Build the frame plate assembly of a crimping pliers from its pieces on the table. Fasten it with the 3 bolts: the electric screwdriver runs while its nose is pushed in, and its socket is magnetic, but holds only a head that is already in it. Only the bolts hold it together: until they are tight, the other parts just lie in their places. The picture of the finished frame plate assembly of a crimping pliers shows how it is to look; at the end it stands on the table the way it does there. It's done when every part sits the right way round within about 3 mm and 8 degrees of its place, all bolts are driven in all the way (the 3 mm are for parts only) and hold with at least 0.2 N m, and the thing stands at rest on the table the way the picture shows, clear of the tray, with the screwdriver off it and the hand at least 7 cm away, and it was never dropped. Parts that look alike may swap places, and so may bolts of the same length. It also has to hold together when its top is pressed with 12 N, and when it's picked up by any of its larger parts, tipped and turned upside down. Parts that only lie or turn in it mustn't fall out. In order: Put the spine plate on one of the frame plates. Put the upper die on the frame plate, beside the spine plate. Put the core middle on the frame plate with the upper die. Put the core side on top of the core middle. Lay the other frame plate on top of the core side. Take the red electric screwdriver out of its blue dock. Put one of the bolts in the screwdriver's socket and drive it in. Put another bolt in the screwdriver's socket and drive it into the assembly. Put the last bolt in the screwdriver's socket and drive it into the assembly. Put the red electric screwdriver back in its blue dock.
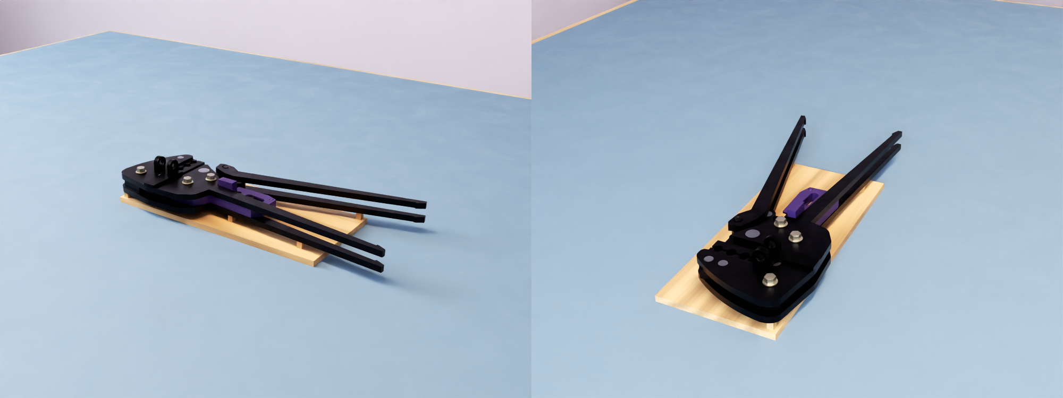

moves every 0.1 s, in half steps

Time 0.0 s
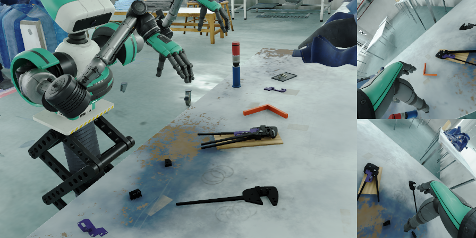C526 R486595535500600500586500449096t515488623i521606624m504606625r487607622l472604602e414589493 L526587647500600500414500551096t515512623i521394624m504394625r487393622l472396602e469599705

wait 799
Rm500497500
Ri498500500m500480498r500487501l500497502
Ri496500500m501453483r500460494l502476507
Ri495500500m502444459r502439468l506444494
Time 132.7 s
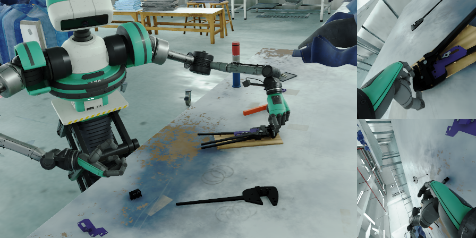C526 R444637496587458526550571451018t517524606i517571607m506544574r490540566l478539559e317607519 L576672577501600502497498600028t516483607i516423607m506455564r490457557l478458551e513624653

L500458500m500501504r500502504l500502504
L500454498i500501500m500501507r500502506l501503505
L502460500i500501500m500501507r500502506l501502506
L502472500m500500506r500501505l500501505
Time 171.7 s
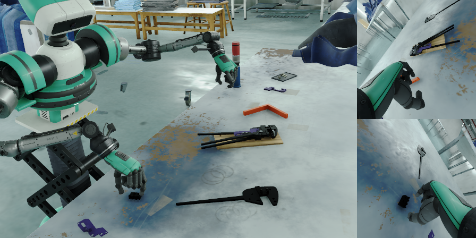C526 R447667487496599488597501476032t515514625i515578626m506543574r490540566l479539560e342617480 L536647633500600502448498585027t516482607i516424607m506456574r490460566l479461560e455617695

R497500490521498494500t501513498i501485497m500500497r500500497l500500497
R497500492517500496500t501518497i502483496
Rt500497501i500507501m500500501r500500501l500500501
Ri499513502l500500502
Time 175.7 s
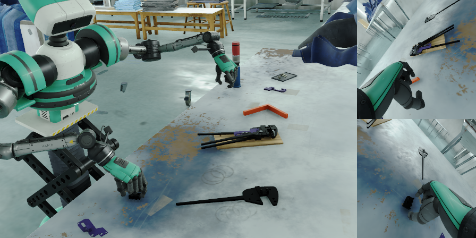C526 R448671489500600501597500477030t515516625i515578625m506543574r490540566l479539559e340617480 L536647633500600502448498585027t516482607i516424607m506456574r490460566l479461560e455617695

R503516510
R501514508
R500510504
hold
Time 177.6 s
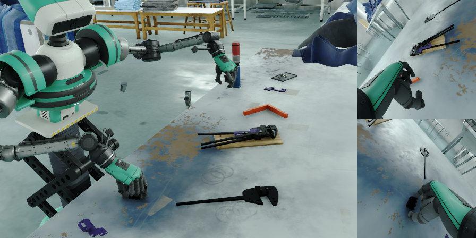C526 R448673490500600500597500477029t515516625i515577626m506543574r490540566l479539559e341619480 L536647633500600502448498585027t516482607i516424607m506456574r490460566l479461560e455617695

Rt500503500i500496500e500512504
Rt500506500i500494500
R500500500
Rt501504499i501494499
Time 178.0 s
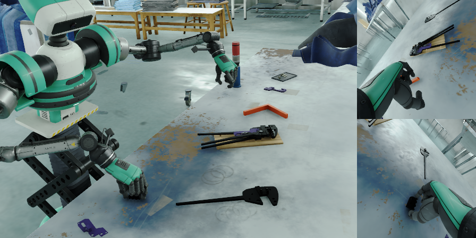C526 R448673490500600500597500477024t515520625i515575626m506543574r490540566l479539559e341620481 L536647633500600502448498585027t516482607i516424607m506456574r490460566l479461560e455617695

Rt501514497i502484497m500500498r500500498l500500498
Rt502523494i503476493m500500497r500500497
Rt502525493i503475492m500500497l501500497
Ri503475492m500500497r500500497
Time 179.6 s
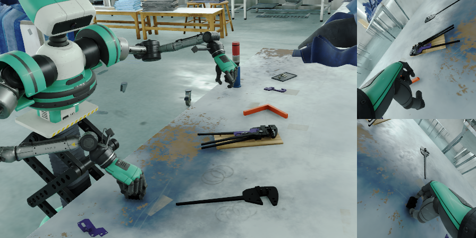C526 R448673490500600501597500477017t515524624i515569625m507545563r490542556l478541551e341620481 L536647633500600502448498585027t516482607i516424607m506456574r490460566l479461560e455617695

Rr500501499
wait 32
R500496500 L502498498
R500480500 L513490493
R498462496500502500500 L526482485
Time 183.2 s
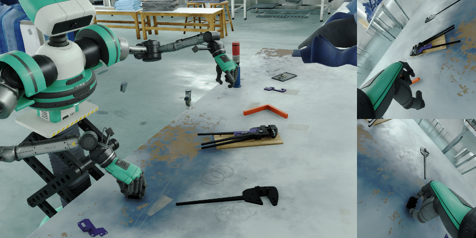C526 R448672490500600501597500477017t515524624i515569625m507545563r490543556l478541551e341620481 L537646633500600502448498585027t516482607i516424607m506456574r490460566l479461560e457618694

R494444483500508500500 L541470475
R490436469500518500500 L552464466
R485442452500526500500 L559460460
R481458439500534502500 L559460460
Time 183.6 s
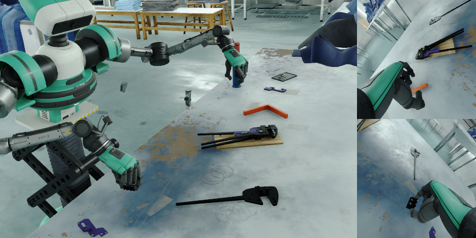C526 R446660484500600500594500466017t515524624i515569625m507545563r490543556l478541551e339615479 L548639626499600502448498585027t516482607i516424607m506456574r490460566l479461560e467618681

R479470433500536502500 L554464466
R481476433500538500500 L547470473
R481482433500538500500 L537476480
R479486433500536500500 L526482487
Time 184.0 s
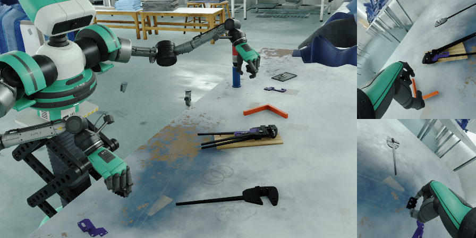C526 R442655470500600501581500441017t514524624i515569625m507545563r490543556l478541551e337612479 L558633620499600502448498585027t516482607i516424607m506456574r490460566l479461560e475614668

R479488433500536500500 L513490493
R479488433500538500500
R481488435500538500500
R481490433500536500500 L500500502
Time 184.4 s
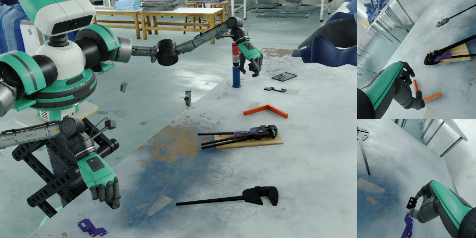C526 R438652455501600501562501421017t514524624i515569625m507545563r490543556l478541551e337612479 L559631619500600503448498585027t516482607i516424607m506456574r490460566l479461560e476613666

R481494433500536502500
R481496433500538502500e516500498
R481498435500538500500
R479498435498536500500
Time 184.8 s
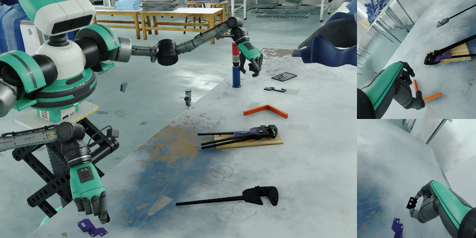C526 R434651441501600502538501408017t514524624i515569625m507545563r490543556l478541551e340612478 L559631619500600502448498585027t516482607i516424607m506456574r490460566l479461560e476612666

R477500435498536500500
R479500433500538500500
R479502433500538502500
R481506433500536502500
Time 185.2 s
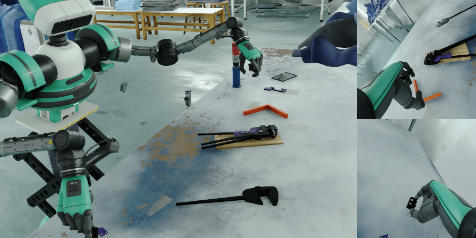C526 R430652427501600502512502401017t514524624i515569625m507545563r490543556l478541551e345614478 L559631619500600503448498585027t516482607i516424607m506456574r490460566l479461560e476613666

R481504435498534500500
R481504441498532500500
R484506448498530500500
R487510456500524500500
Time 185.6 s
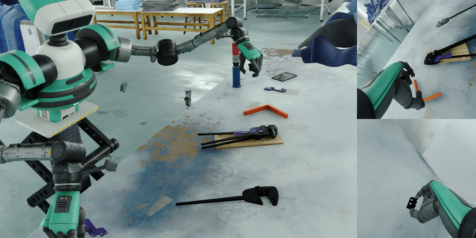C526 R426653414501600502488502401017t514524624i515568625m507545563r490543556l478541551e353615478 L559631619500600503448498585027t516482607i516424607m506456574r490460566l479461560e476613666

R490510467500520500500
R493506475498514502500
R495504487
R498500496498502500500
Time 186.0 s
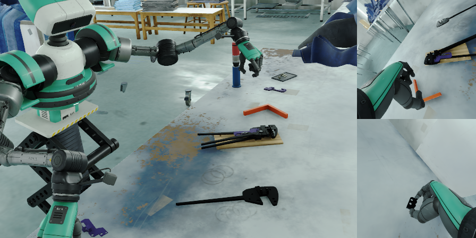C526 R425655409500600501477502403017t514524624i515568625m507545563r490543556l478541551e358615479 L559631619500600503448498585027t516482607i516424607m506456574r490460566l479461560e476613666

hold
hold
hold
hold
B501504501
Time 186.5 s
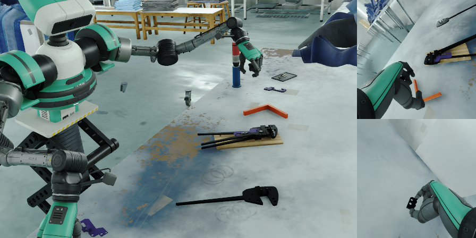C526 R425655408501600501477501403017t514524624i515568625m507545563r490543556l478541551e358615479 L559631619500600503448498585027t516482607i516424607m506456574r490460566l479461560e476613666

B502510502
B504517504
B505524505
R504496504 B506531507
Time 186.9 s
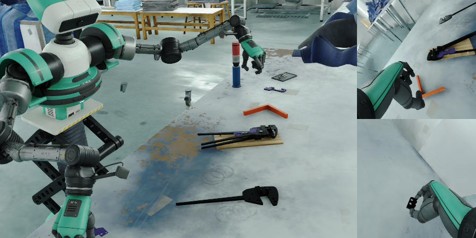C526 R433656415501600501478501402017t514524624i515568625m507545563r490543556l478541551e364615484 L565631628500600503447498585027t516482607i516424607m506456574r490460566l479461560e480613672

B507536508
B508541509
B509547510
B511553511
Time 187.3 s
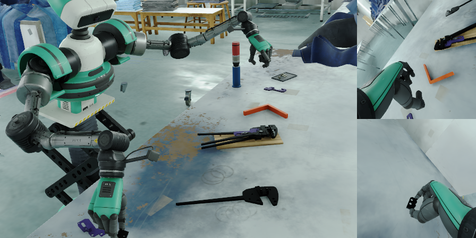C526 R450655431501600501481501402017t514524624i515568625m507545563r490543556l478541551e378615497 L576631647500600503444498583027t516482607i516424607m506456574r490460566l479461560e490613688

B512557512
B512561514
Rt502525492 B512564515
B513567515
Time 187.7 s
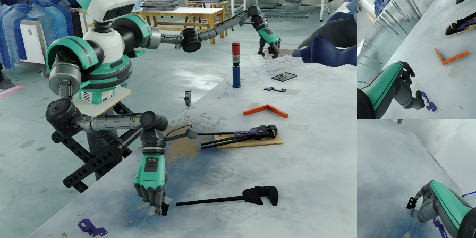C526 R476655455501600501485501401017t514524624i515569625m507545563r490543556l478541551e400615517 L593631676500600503441498581027t516482607i516424607m506456574r490460566l479461560e504613712

B514570515
B514572515
B514573516
B514573516
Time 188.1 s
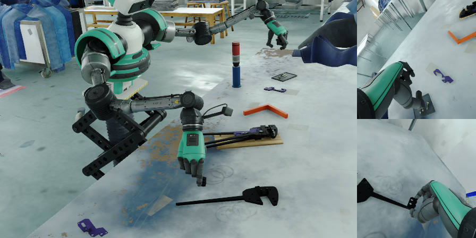C526 R503655484501600501490501401017t514524624i515569625m507545563r490543556l478541551e425615542 L610632710500600503437498578027t516482607i516424607m506456574r490460566l479461560e519613742

B514573516
B514572516
B514571516
B514569515
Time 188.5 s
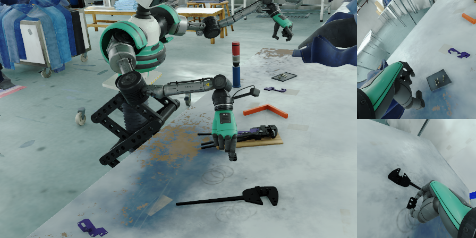C526 R529655514501600501494501400017t514524624i515569625m507545563r490543556l478541551e448615568 L625632745500600502434498575027t516482607i516424607m506456574r490460566l479461560e533613772

B513566514
B512563514
B512559513
B511555512
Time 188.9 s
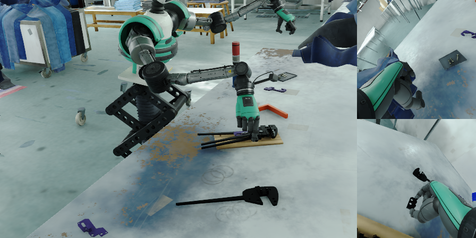C526 R551655541501600501498501400017t514524624i515569625m507545563r490543556l478541551e468615592 L637632775499600502431498572027t516482607i516424607m506456574r490460566l479461560e545613800

B510550511
B509545510
B508540508
B507534507
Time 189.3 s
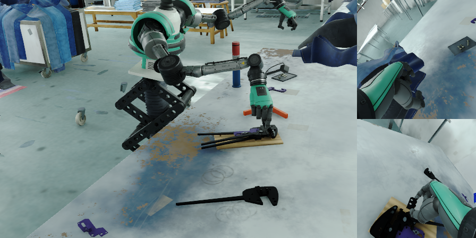C526 R565655560500600501501501400017t514524624i515569625m507545563r490543556l478541551e482615610 L645632797499600502429498570027t516482607i516424607m506456574r490460566l479461560e552613820

Rt503525492 B506528506
B504521505
B503514503
B502507502
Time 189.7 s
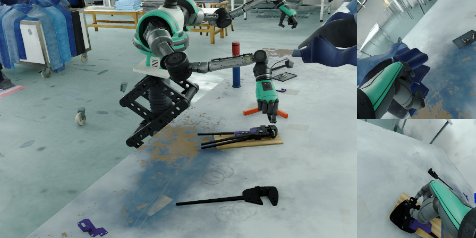C526 R571655569500600501502501400017t514525624i515569625m507545563r490543556l478541551e488615619 L648632807499600502428498569027t516482607i516424607m506456574r490460566l479461560e556613830

hold
hold
hold
hold
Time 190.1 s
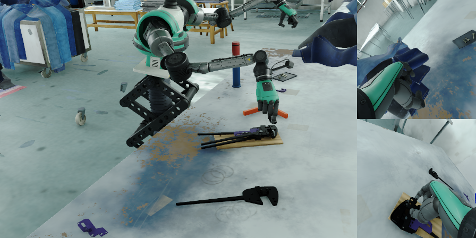C526 R571655569501600501502501400017t514525624i515569625m507545563r490543556l478541551e489615619 L648631807499600502428498569027t516482607i516424607m506456574r490460566l479461560e556613830

hold
hold
hold
hold
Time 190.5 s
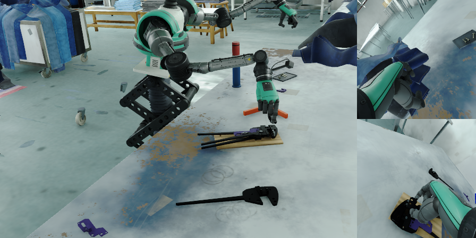C526 R571655569501600501502501400017t514525624i515569625m507545563r490543556l478541551e489615619 L648631807499600502428498569027t516482607i516424607m506456574r490460566l479461560e556613830

hold
hold
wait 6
R494504495
R487512488
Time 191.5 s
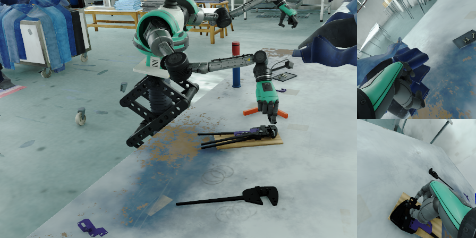C526 R571656568500600501502501400017t514525624i515569625m507545563r490543556l478541551e488615619 L648631807499600502428498569027t516482607i516424607m506456574r490460566l479461560e556613830

R482522482
R478528477500502500500
R480526478
R486518480
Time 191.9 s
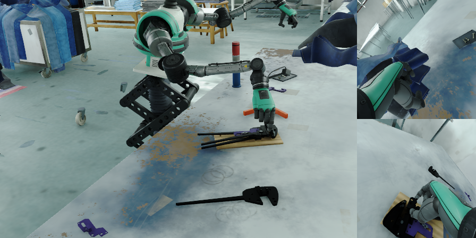C526 R567661563500600501502501400017t514525624i515569625m507545563r490543556l478541551e486616619 L648631807499600502428498569027t516482607i516424607m506456574r490460566l479461560e556613830

R491510489
hold
Rt504525492
hold
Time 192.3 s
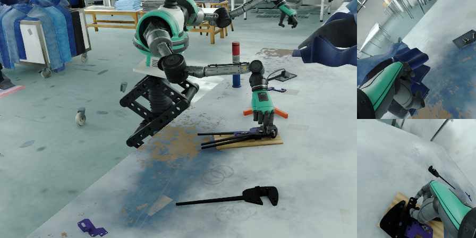C526 R566662562500600501501501400017t515525624i515569625m507545563r490543556l478541551e485617619 L648631807499600502428498569027t516482607i516424607m506456574r490460566l479461560e556613830

hold
Rt502525492
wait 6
Rt501525492
hold
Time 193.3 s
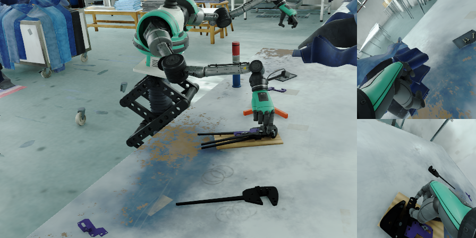C526 R566662563500600501501501400017t515525624i515569625m507545563r490543556l478541551e485617619 L648631807499600502428498569027t516482607i516424607m506456574r490460566l479461560e556613830

hold
hold
hold
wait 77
R498500500500500498500
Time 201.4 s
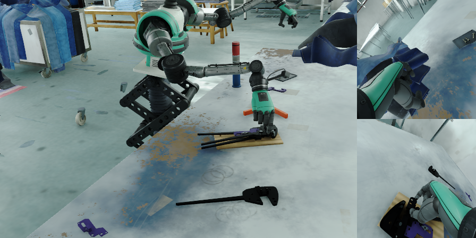C526 R566662563500600501501501400017t514525624i515569625m507545563r490543556l478541551e485617619 L648631807499600502428498569027t516482607i516424607m506456574r490460566l479461560e556613830

R502500504499502488500
R505500509499502476500
R506500515500502468500
R504500515500502464500
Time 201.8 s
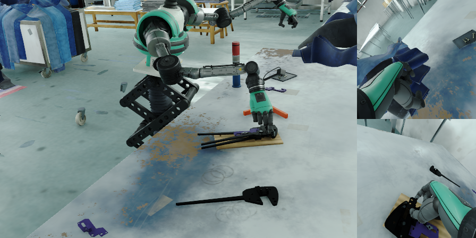C526 R568663564515599500500500400017t514525624i515569625m507545563r490543556l478541551e478617617 L648631807499600502428498569027t516482607i516424607m506456574r490460566l479461560e556613830

R504504515500502468500
R505508513499502474500
R505506509500502482500
hold
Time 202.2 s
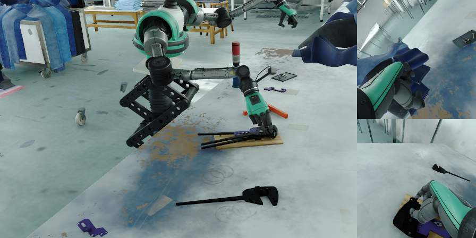C526 R569664567534594499499500400017t514525624i515569625m507545563r490543556l478541551e470617616 L648631807499600502428498569027t516482607i516424607m506456574r490460566l479461560e556613830

hold
hold
hold
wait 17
R500500500
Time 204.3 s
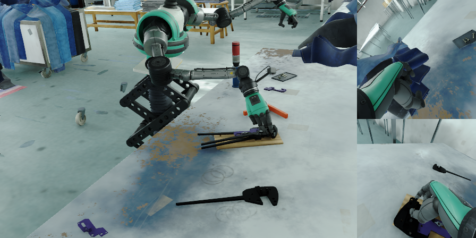C526 R569664567535594500499500400017t514525624i515569625m507545563r490543556l478541551e470617616 L648631807499600502428498569027t516482607i516424607m506456574r490460566l479461560e556613830

R500506502500498500500
R500510502
R500512500
R500512500
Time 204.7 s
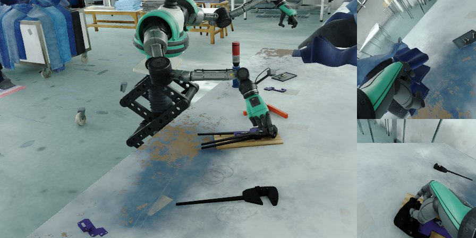C526 R570666567535594500500500400017t514525624i515569625m507545563r490543556l478541551e470618616 L648631807499600502428498569027t516482607i516424607m506456574r490460566l479461560e556613830

R498512502
R498508502t503524492
R500504500
hold
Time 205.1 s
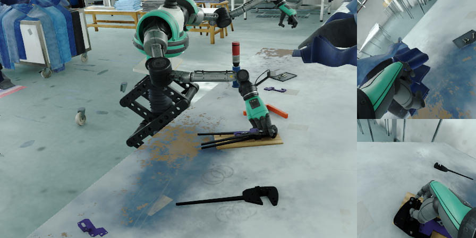C526 R569667567535594500499500400017t515525624i514569625m507545563r490543556l478541551e470618617 L648631807499600502428498569027t516482607i516424607m506456574r490460566l479461560e556613830

hold
hold
hold
Rt501515496i502485496
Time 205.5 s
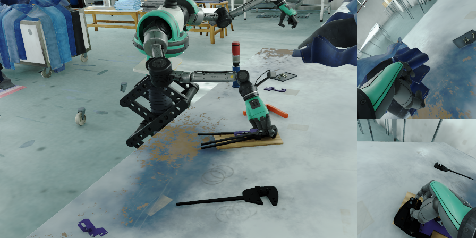C526 R570668567535594500499500400017t515525624i514569625m507545563r490543556l478541551e470619617 L648631807499600502428498569027t516482607i516424607m506456574r490460566l479461560e556613830

Rt500503500i500497500
Rt500499500i500501500
Rt500499500i500501500
Rt500498500i500502500
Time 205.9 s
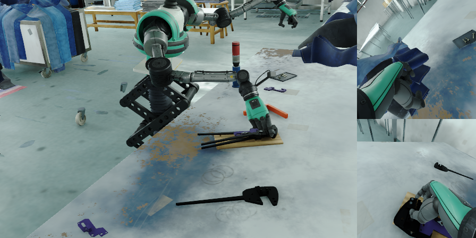C526 R570668567535594500499500400020t514523624i514571625m507545563r490543556l478541551e470619617 L648631807499600502428498569027t516482607i516424607m506456574r490460566l479461560e556613830

Rt500498500i500502500
Rt500497500i500502500
Rt500497500
R500496502t500496500i500500499
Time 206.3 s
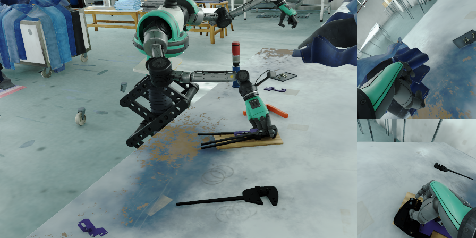C526 R570668567535594500499500400022t514522624i514573625m507545563r490543556l478541551e470618617 L648631807499600502428498569027t516482607i516424607m506456574r490460566l479461560e556613830

R500486502i500499500
R498474502
R498464500m500499502r500499501l500499501
R500460500t501500500i501501500m500499506r500497503l501498503
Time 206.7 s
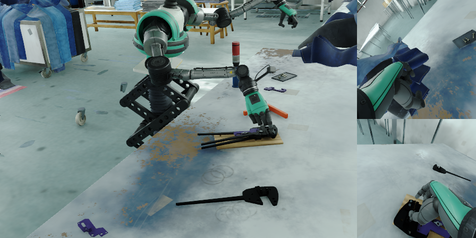C526 R569662567535594500499500400025t514519624i514573625m507544564r490542556l478541551e470617616 L648631807499600502428498569027t516482607i516424607m506456574r490460566l479461560e556613830

R500466500m500498507r500498506l500498505
R500476498t501501501m500499507
R500488498m500500506r500500503l500500502
Rr500500502l501500502
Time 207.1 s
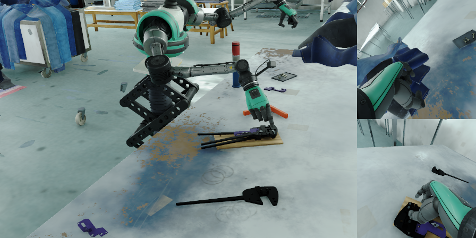C526 R570658567535594500500500400024t515519625i515574625m507543573r490540562l478539556e470616616 L648631807499600502428498569027t516482607i516424607m506456574r490460566l479461560e556613830

Rr500500502
Rr500500502
Rr500500502l500500502
Rr500500502
Rr500500502l500500502
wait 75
Rt500499500i500502501
Rt499492501i499509502
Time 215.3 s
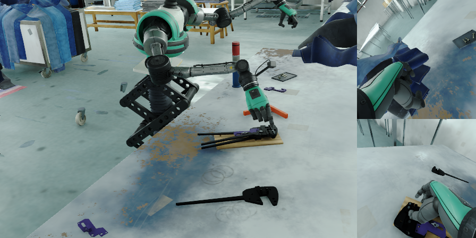C526 R570658567535594500499500400024t515520625i515574626m507544574r490540566l479539559e470616616 L648631807499600502428498569027t516482607i516424607m506456574r490460566l479461560e556613830

Rt499481501i499520501
Rt500473499i500525498
Rt501476497i501522496
hold
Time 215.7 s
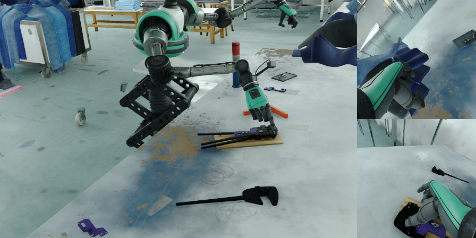C526 R570658567535594500499500400063t515494625i515600625m507544574r490540566l479539559e470616616 L648631807499600502428498569027t516482607i516424607m506456574r490460566l479461560e556613830

hold
hold
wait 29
R500500502t500506501i500494502
R509500513502492502500
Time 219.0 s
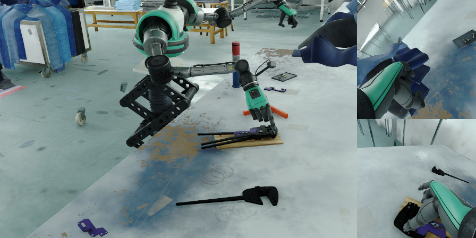C526 R570658567535594500499500400070t516489623i515605624m507544574r490540566l479539559e470616616 L648631807499600502428498569027t516482607i516424607m506456574r490460566l479461560e556613830

R519500528501484506500e510496499
R532500552503474508500
R542502571505464513500
R548504586504456515500
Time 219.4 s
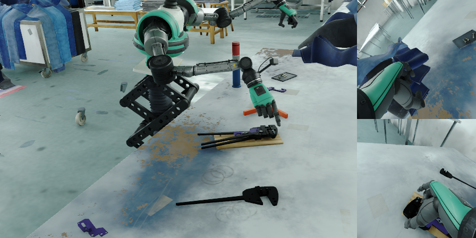C526 R575658577528596508518503402063t516494624i515600625m507544574r490540566l479539559e473616616 L648631807499600502428498569027t516482607i516424607m506456574r490460566l479461560e556613830

R550506590505452513500t500504500i500497500
R548506594505450513500t500509500i500492500
R545506596503448510500t500512497i500488495
R543504598501448508500t500513490i500489491
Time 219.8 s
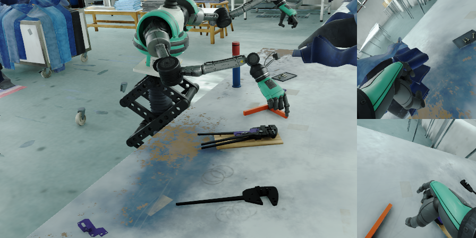C526 R585660597514597518551509414050t516502624i515591625m507544574r490540566l479539559e480619618 L648631807499600502428498569027t516482607i516424607m506456574r490460566l479461560e556613830

R541504599499448508500t500513483i500488484
R539504599499448506500t500509486i501489487e535506512
R537504599500446504500t500510491i501490491
R535502601498446504500t501510497i501490497
